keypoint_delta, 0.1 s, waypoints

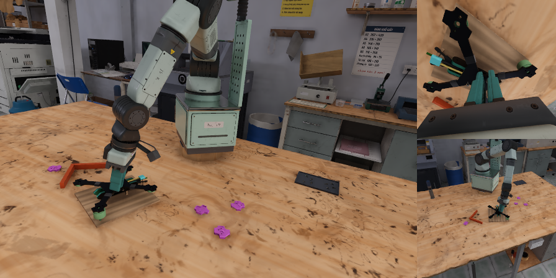R -237 396 600, -23 97 1, -4 0 -100, 11. Camera 1220, 3 37 93, 100 -7 0

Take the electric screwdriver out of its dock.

R499495501500499500500499500
